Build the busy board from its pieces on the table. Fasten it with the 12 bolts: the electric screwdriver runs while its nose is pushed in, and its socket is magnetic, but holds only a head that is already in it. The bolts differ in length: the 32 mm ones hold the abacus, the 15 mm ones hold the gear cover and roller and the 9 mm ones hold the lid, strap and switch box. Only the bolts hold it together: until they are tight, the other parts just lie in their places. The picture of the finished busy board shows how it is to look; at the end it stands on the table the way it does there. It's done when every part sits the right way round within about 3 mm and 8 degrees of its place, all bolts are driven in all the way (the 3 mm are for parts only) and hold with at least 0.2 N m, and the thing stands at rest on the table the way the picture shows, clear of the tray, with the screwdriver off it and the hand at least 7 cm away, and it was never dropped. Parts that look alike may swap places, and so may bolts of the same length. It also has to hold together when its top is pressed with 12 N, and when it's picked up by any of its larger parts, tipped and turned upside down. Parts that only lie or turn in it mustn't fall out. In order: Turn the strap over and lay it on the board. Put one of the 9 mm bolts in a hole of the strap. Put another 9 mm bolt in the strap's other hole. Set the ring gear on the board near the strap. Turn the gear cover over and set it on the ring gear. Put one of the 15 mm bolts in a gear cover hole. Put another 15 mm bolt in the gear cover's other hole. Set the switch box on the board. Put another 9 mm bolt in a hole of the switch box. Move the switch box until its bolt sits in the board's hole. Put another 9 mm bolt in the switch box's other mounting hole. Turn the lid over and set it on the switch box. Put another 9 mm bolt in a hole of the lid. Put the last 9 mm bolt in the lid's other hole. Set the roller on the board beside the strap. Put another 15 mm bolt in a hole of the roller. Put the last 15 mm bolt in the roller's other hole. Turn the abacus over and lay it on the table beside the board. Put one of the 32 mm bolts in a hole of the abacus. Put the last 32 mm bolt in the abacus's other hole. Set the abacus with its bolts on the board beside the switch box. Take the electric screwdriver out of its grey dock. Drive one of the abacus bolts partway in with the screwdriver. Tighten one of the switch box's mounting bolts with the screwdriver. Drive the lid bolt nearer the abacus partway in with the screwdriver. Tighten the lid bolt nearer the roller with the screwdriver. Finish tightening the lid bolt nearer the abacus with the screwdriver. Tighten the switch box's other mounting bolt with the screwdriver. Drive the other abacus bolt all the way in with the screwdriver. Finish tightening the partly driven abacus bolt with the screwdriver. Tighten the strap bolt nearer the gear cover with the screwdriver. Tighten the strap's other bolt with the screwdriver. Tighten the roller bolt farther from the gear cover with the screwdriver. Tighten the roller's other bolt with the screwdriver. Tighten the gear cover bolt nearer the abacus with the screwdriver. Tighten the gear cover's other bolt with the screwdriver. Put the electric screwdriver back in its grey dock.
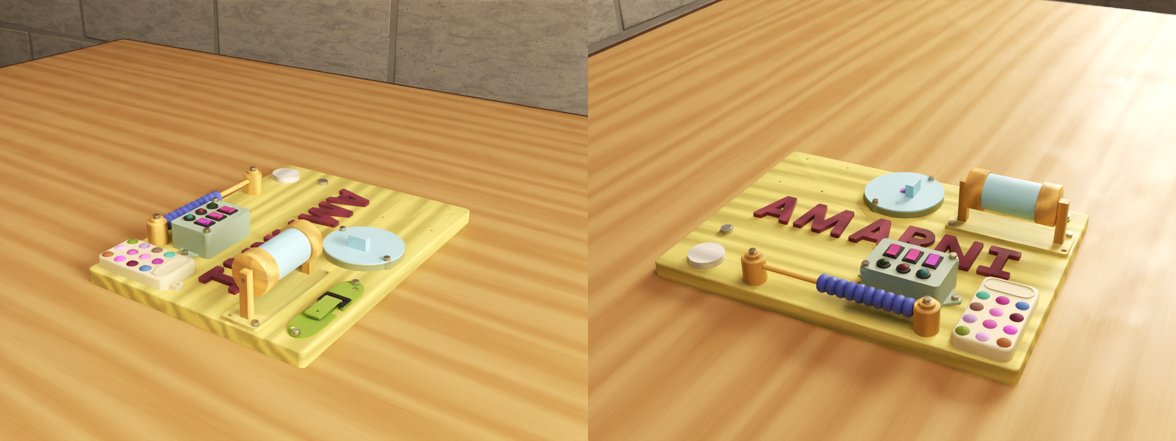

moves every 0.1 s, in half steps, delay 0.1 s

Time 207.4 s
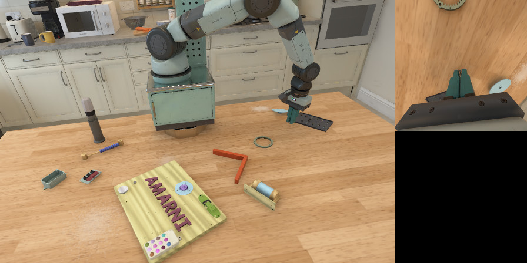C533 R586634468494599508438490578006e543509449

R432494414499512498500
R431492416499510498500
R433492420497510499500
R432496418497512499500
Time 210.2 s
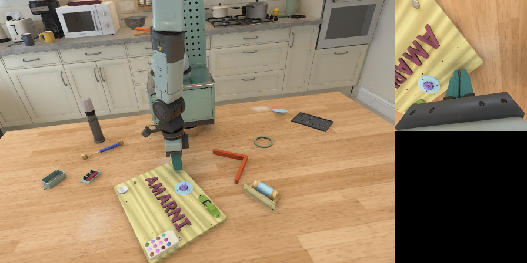C533 R473636411500600500498500600006e483497410

hold
hold
R500500500
R498494501499500503500
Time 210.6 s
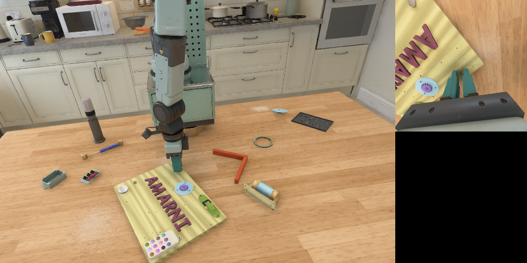C533 R473637411500600500497500600014e484498410

R498486501499500507500
R500488500501500515500
R500494500502500526500
R498498501501500533500
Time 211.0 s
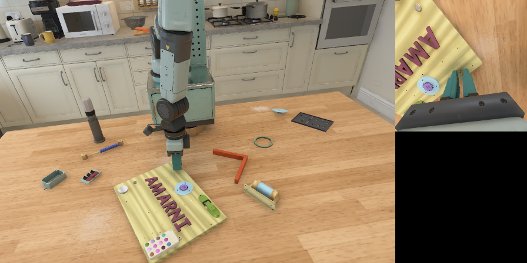C533 R473635411490599501497499600014e493496413

R498498501500498538504
R501496502500498543500
R503496501501498545503
R502496499500500543500
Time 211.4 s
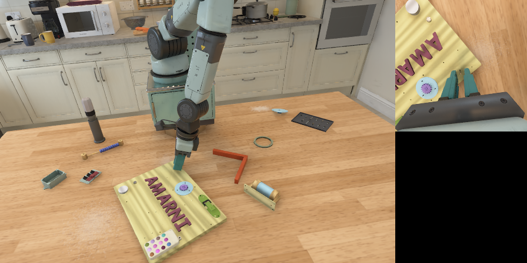C533 R473635411462593501497498600018e516502422

R500496500500500543500
R500496500497498542503
R503496501497498542506
R503494501498498544500
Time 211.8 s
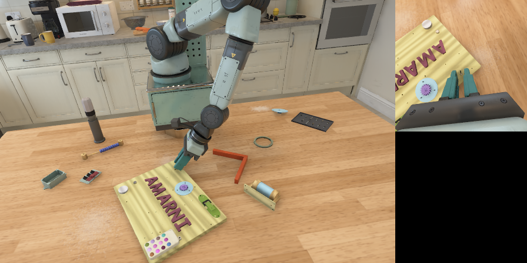C533 R473634411436577499497498600023e533512431

R502492499497498542500
R503492501497496542500
R504492500496496540500
R506492499496498536500
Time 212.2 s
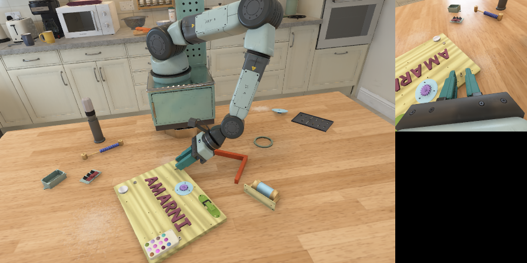C533 R474632411416555497495499600023e543525438

R507492501496498531504
R505496502497498524500
R503498501498498517500
hold
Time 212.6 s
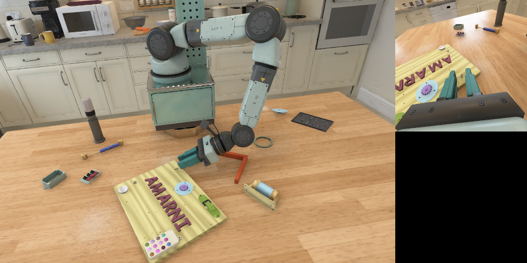C533 R475631411408539494494500600027e548534443

R500498500499500503497
hold
hold
hold
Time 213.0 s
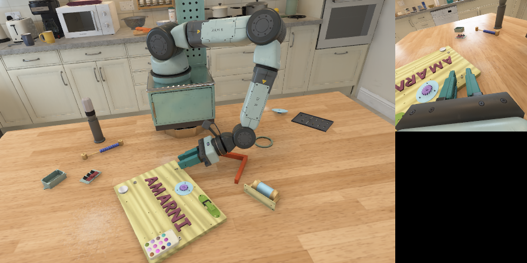C533 R475631411408538494494500600024e548534443

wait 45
R500502500500500500493
R495506498500498500500
R488512499502496499493
R486516498502494499500
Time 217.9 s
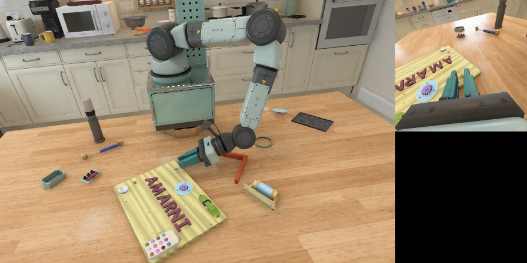C533 R474632411408538493493500600015e548536443

R485516497500496500500
R485512497
R487510498
hold
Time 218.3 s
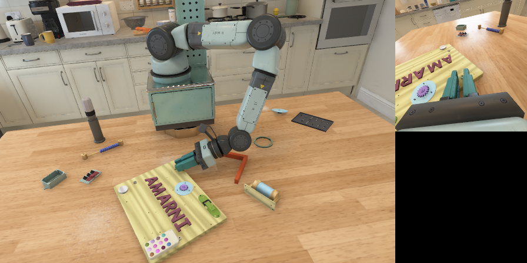C533 R471634410408538492491500600015e548539442

hold
R500502500500500500486
hold
hold
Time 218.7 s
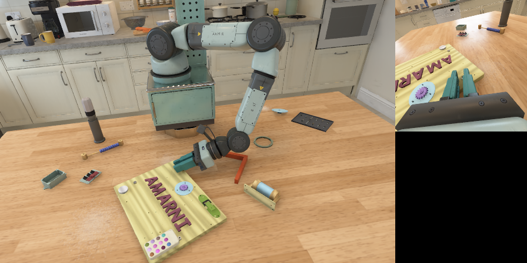C533 R471635410408537492491500600011e548539442

hold
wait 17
R500500500
R502490499501498497500
R504480495502498495500
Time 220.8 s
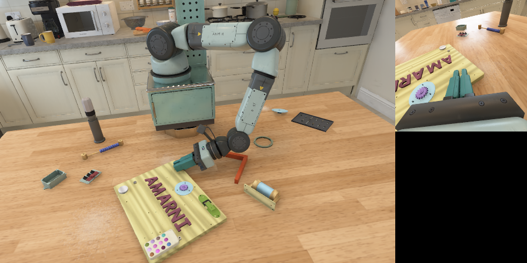C533 R471635410408538491491500600006e548538442

R513476482506496486500
R521482467508494476500
R528486454511490469500
R534490448513488464500
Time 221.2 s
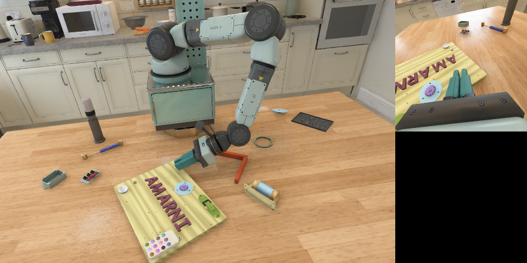C533 R474630406413549490487497599006e544526439

R537492445514488461500
R538494444514488461500
R539498441513488460500
R538504444513488460500
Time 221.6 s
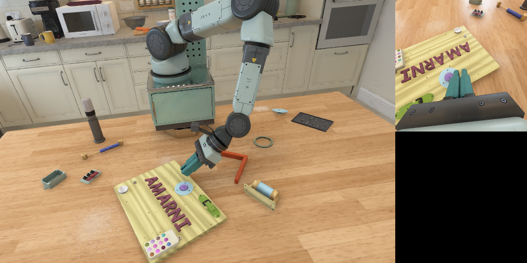C533 R481629394431571489477492597006e531510430

R538504444513486460500
R539502446513486460500
R540500443511486460500
R539500441513488460500
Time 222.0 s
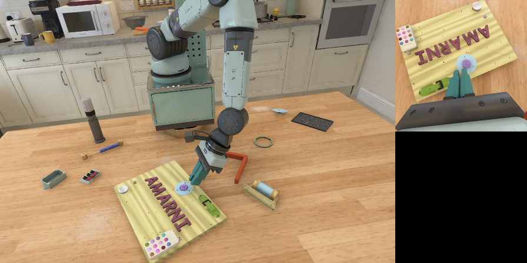C533 R489629383455589491465492593006e512502419

R538500444513488460500
R537500449511488460500
R539500450511486460500
R538502451511486460500
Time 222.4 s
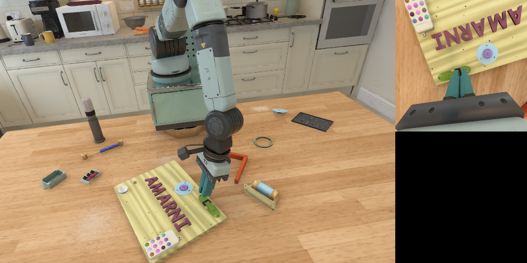C533 R497629371482598496455495589006e489501409

R533502456508490464500
R526504464507492469500
R521504475505494479500
R514504484504496487500
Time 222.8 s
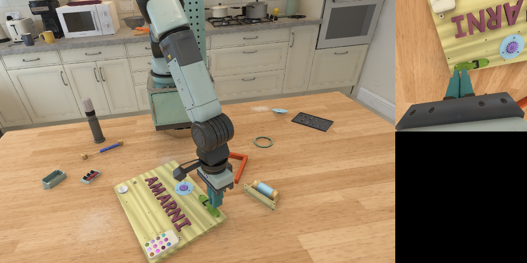C533 R504630363505600501448502585006e472507403

hold
R504500498501498497500
hold
hold
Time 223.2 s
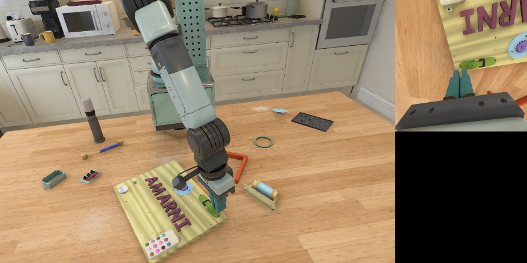C533 R505630361509600502447503585006e470508402

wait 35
R499502498
R496506497
R495508498
R494508497
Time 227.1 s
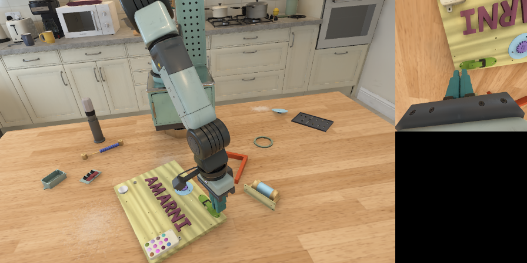C533 R505631361509600503447503585006e470509402

R493508495
R493510495
R494510497
R495508496
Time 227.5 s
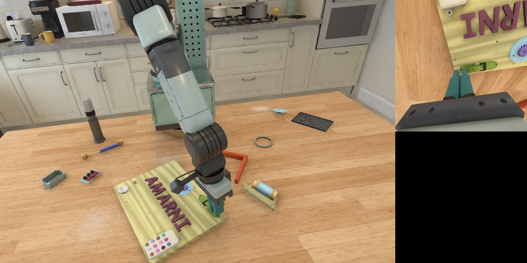C533 R503632360509600503447503584006e469511401

R495508496
R494508497
R495508498
R496508497
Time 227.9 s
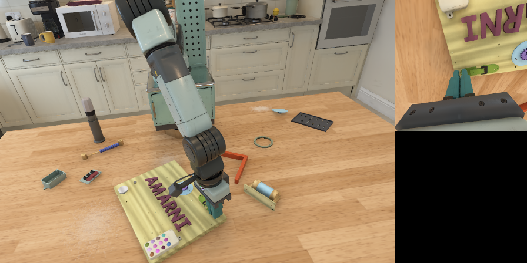C533 R502634359509600503447503585006e469512401

R496508497
R497508499
R497508499
R499508498
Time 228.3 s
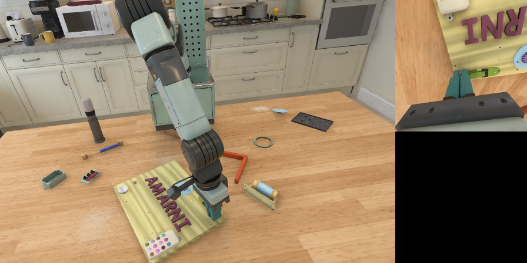C533 R502636359509600503447503584006e468514400

R501506497
R500500500
hold
hold
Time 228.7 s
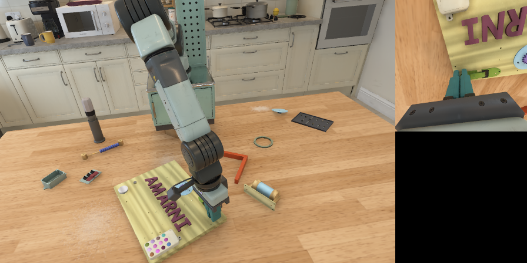C533 R501636359509600503447503585006e468514400

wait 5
R499500498
R501502497
hold
R502504499
